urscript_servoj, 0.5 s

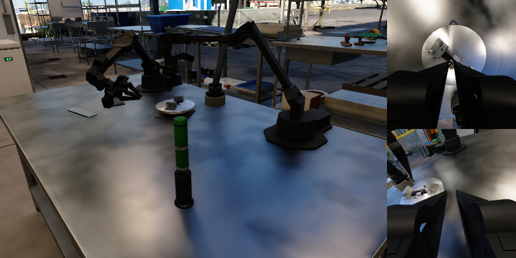R joints 33 48 60 65 90 85, 399 -30 114, -59 70 -40, 80 55 -23, 14. L joints 68 36 55 1 89 50, 251 -18 125, -2 0 -100, -31 -95 1, 8. Camera 915 945 438, -58 -71 -40, -77 64 -3
servoj([0.5749, 0.8334, 1.0395, 1.1383, 1.5649, 1.4904]) # right
rq_move(201) # right
servoj([1.1901, 0.6310, 0.9621, 0.0186, 1.5535, 0.8693]) # left
rq_move(223) # left

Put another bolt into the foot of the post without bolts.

servoj([0.5461, 0.6934, 1.2399, 0.9017, 1.4282, 1.6589]) # right
servoj([1.2558, 0.6214, 1.1020, 0.0249, 1.4244, 1.0508]) # left
rq_move(255) # left
